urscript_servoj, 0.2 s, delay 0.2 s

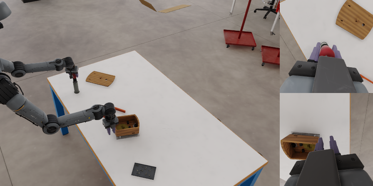R joints 22 9 18 71 10 -95 76, 531 -445 907, 1 -1 -100, -96 27 -1, 24. L joints 40 6 -29 53 3 -76 63, 689 231 937, 31 30 -90, 70 -72 0, 40. Torso joints 569. Base. Camera -207 -1432 2277, 55 54 -64, 72 -70 3
servoj([0.3877, 0.1520, 0.3162, 1.2450, 0.1710, -1.6500, 1.3196]) # right
rq_move(190) # right
servoj([0.6958, 0.1076, -0.4990, 0.9214, 0.0477, -1.3278, 1.1020]) # left
rq_move(147) # left
set_torso([0.569])
set_base([0.000, 0.000, 0.0000])

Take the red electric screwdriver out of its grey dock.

servoj([0.3894, 0.1521, 0.3158, 1.2431, 0.1710, -1.6492, 1.3199]) # right
servoj([0.6938, 0.1194, -0.4880, 0.9861, 0.0449, -1.3869, 1.0894]) # left
rq_move(254) # left
set_base([0.000, 0.000, 0.0002])
